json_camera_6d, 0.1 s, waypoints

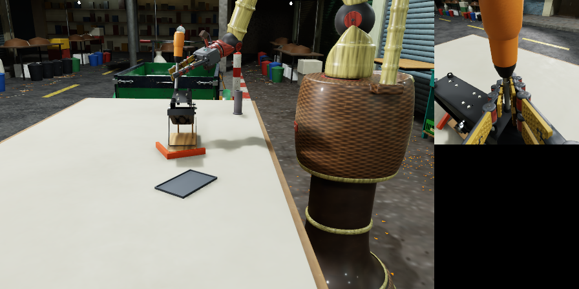R -150 -258 1295, -75 52 -40, -60 -30 74, 9. Base. Camera 400, 1 -95 -31
{"arm": {"position": [-0.150, -0.258, 1.295], "rotation": [-0.266, -0.803, -0.534, -0.601, -0.295, 0.743], "gripper": 0.009}, "base": [0.000, 0.000, 0.000]}

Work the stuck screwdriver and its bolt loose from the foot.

{"arm": {"position": [-0.151, -0.258, 1.294], "rotation": [-0.279, -0.796, -0.537, -0.599, -0.293, 0.745], "gripper": 0.004}, "base": [0.000, 0.000, 0.000]}
